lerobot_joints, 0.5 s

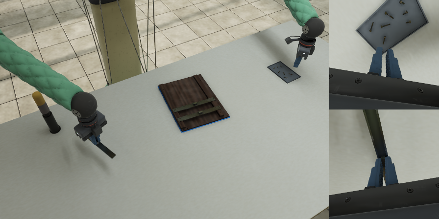R joints 73 55 -102 89 -101 64 16, 778 -427 90, 0 -1 -100, -37 93 -1, 7. L joints 51 58 -67 71 74 -73 50, 809 626 77, 0 0 -100, -63 78 0, 10. Torso joints 845. Base. Camera 1433 -460 966, -58 30 -76, 47 88 -1
{"right_j1.pos": 72.8, "right_j2.pos": 55.3, "right_j3.pos": -101.5, "right_j4.pos": 89.1, "right_j5.pos": -101.3, "right_j6.pos": 64.1, "right_j7.pos": 15.9, "right_grip.pos": 6, "left_j1.pos": 51.0, "left_j2.pos": 57.7, "left_j3.pos": -67.0, "left_j4.pos": 70.7, "left_j5.pos": 74.3, "left_j6.pos": -73.2, "left_j7.pos": 50.1, "left_grip.pos": 9, "t1.pos": 844.6, "forward.pos": 0.0, "left.pos": 0.0, "turn_left.pos": 0.0}

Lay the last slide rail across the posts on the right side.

{"right_j1.pos": 74.6, "right_j2.pos": 52.3, "right_j3.pos": -103.1, "right_j4.pos": 99.0, "right_j5.pos": -104.9, "right_j6.pos": 67.0, "right_j7.pos": 16.3, "right_grip.pos": 0, "left_j1.pos": 51.2, "left_j2.pos": 57.9, "left_j3.pos": -66.9, "left_j4.pos": 71.0, "left_j5.pos": 74.3, "left_j6.pos": -73.4, "left_j7.pos": 50.2, "left_grip.pos": 9, "t1.pos": 841.7, "forward.pos": 0.0, "left.pos": -0.1, "turn_left.pos": 0.0}
